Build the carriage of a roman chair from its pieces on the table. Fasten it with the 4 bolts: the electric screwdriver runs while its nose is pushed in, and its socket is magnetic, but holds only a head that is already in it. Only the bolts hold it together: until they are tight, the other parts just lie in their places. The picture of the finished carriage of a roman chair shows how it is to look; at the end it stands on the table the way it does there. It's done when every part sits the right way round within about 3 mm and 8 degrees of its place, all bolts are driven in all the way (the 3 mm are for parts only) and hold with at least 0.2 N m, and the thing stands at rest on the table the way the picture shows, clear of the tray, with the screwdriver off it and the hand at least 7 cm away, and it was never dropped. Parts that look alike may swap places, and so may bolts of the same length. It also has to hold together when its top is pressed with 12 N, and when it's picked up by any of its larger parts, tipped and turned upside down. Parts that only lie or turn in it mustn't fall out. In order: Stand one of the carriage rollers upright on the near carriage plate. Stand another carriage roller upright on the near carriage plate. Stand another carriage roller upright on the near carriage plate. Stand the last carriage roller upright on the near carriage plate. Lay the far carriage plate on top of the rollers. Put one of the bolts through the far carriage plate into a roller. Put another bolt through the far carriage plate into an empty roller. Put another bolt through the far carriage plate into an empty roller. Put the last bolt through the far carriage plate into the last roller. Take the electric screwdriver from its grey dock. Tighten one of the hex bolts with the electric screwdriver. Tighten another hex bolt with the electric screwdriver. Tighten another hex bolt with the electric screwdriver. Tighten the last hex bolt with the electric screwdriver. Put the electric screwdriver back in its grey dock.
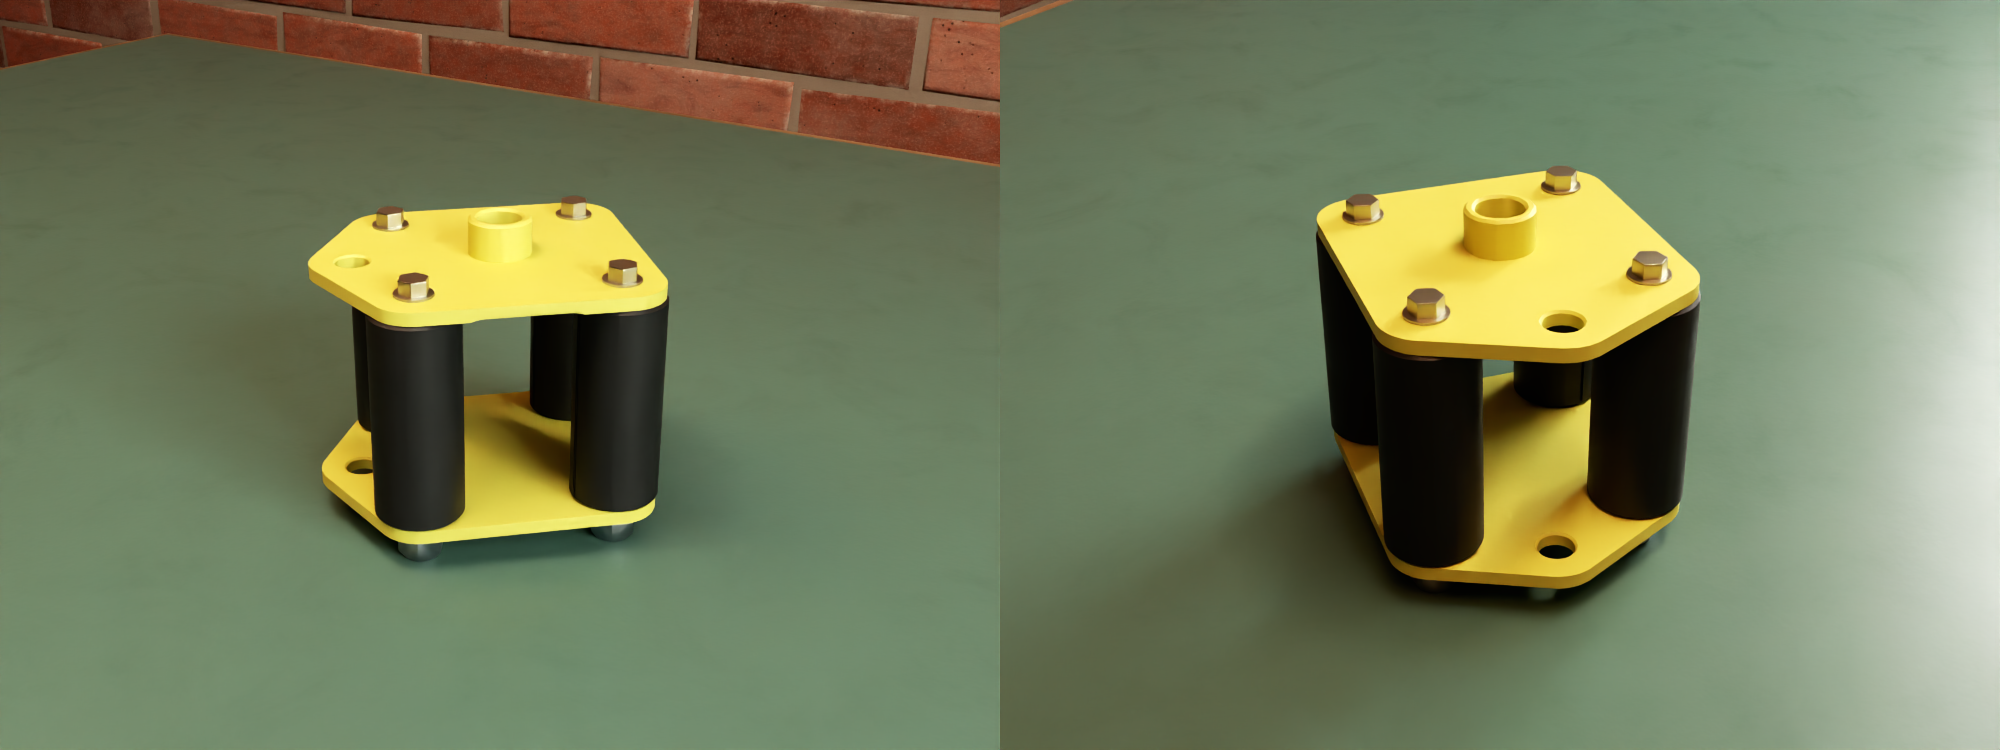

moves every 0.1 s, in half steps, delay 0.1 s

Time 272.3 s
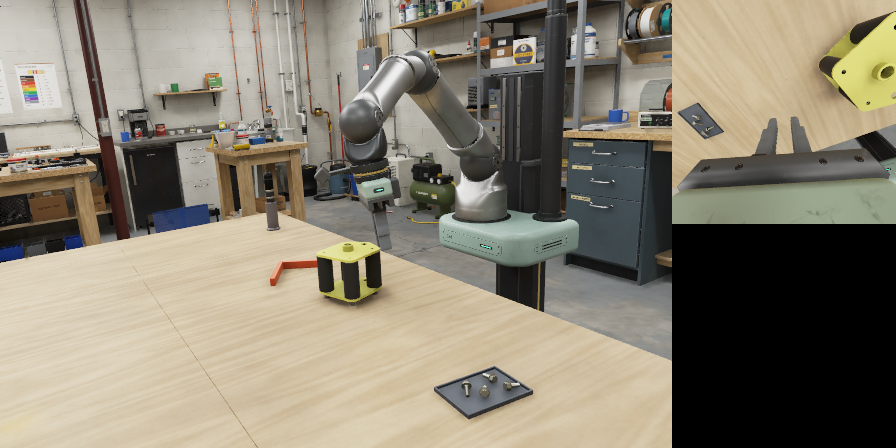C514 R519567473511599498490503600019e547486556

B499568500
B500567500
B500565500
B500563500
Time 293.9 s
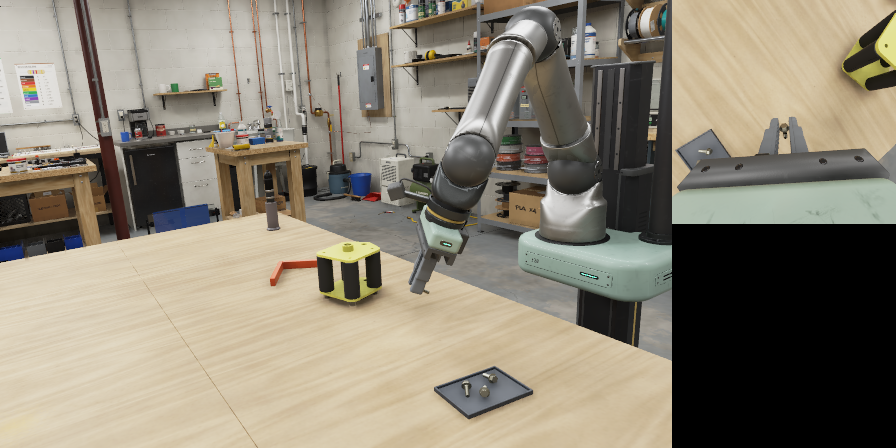C514 R526576454461590521508481598013e594474502

R446474586502524529500
R446472588499524531500
R446474588497522530500
R445480590497520530500
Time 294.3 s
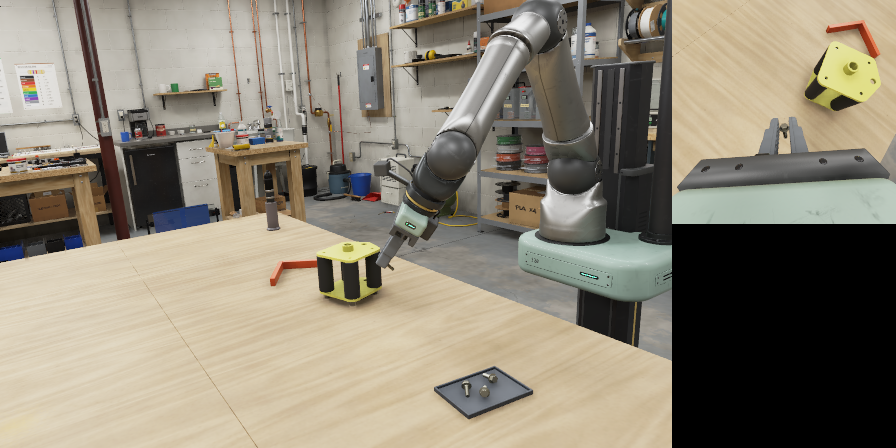C514 R514570473447580530530485594013e598470506

R449486581498518528500e511498496
R458488571498518526500
R467494558499514522500
R471498547498510518500
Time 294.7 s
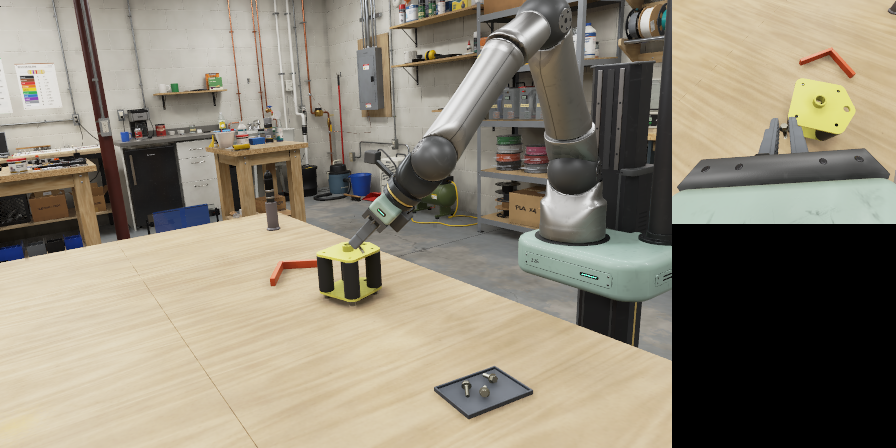C514 R503567492436568537546495589013e600469506

R479502532497506512500
R487504520498504508500
R495504511
hold
